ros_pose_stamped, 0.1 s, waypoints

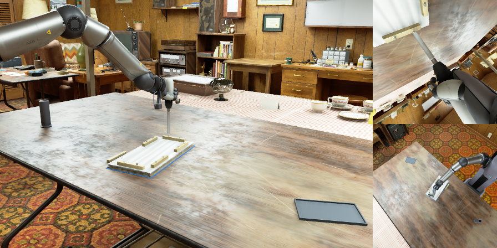R 727 -328 173, 83 -53 -19, 43 81 -40, 0, tips 31 55 85, 17 30 59, 5 28 61, -8 28 59. Base. Camera -295 -1114 438, 77 58 -27, 60 -80 1
pose: {position: {x: 0.7274, y: -0.3277, z: 0.1727}, orientation: {x: 0.059, y: 0.770, z: -0.301, w: 0.560}}
gripper: {position: 0.0000}
thumb: {thumb_x: 0.0308, thumb_y: 0.0549, thumb_z: 0.0854}
index: {index_x: 0.0165, index_y: 0.0300, index_z: 0.0594}
middle: {middle_x: 0.0046, middle_y: 0.0280, middle_z: 0.0612}
ring: {ring_x: -0.0080, ring_y: 0.0277, ring_z: 0.0593}
base: {forward: 0.0000, left: 0.0000, turn_left: 0.000}

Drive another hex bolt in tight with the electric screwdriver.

pose: {position: {x: 0.7258, y: -0.3290, z: 0.1687}, orientation: {x: 0.064, y: 0.772, z: -0.299, w: 0.558}}
thumb: {thumb_x: 0.0283, thumb_y: 0.0611, thumb_z: 0.0821}
index: {index_x: 0.0165, index_y: 0.0370, index_z: 0.0454}
middle: {middle_x: 0.0052, middle_y: 0.0360, middle_z: 0.0423}
ring: {ring_x: -0.0088, ring_y: 0.0337, ring_z: 0.0373}
base: {forward: 0.0000, left: -0.0001, turn_left: 0.000}
